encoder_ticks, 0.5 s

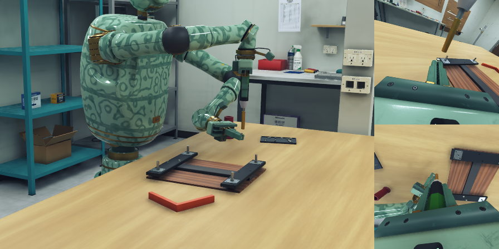R joints 108 14 -89 81 135 -114 84, 532 -39 246, 0 0 -100, 35 -94 0, 30. L joints 75 18 -119 105 -9 -89 -34, 514 -24 85, 90 -42 -13, -41 -91 10, 3. Torso joints 275. Base. Camera 1163 -1779 502, -43 88 -20, 90 44 2
3273,2212,1030,2965,3581,749,3001,30,2899,2255,699,3242,1947,1032,1660,3,275,0,0,2048

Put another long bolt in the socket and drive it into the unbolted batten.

3272,2213,1030,2966,3580,750,3001,0,2899,2222,679,3215,1938,992,1642,0,275,0,0,2048
